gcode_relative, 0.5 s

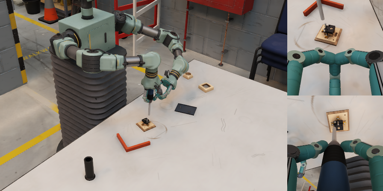R 528 -75 194, -9 8 -99, -82 -57 3, 24, tips 0 -21 145, 16 9 144, -18 9 145. L 483 67 103, 0 -88 -47, -86 -24 45, 0, tips 0 6 132, 6 -3 132, -5 -3 132. Base. Camera 1404 -1257 1204, -51 65 -56, 78 62 2

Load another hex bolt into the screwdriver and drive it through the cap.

T1 G91 G1 X-1.7 Y1.8 Z3.7 A-1.2 B-1.3 C0.0 S8.7
T2 G91 G1 X0.0 Y0.0 Z0.0 A0.0 B0.0 C0.0 S8.3
